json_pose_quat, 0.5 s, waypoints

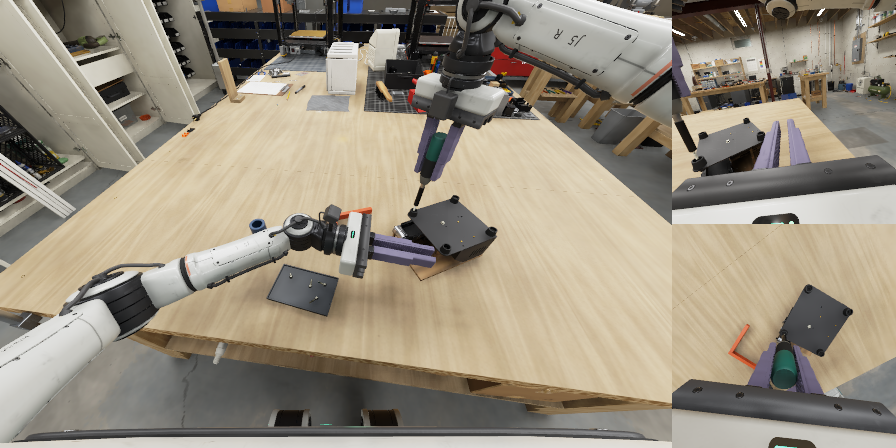R 560 -201 223, 0 0 -100, -75 -67 0, 30. L 397 -180 134, -18 -98 -8, -98 18 0, 14. Base. Head 0 48. Camera 149 0 506, 67 0 -74, 0 -100 0
{"right": {"position": [0.560, -0.201, 0.223], "rotation": [0.000, 0.913, -0.408, 0.002], "gripper": 0.030}, "left": {"position": [0.397, -0.180, 0.134], "rotation": [0.521, 0.472, -0.563, 0.434], "gripper": 0.014}, "base": [0.000, 0.000, 0.000], "head": [-0.002, 0.838]}

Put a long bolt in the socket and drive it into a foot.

{"right": {"position": [0.560, -0.201, 0.221], "rotation": [-0.001, 0.913, -0.409, 0.002], "gripper": 0.000}}
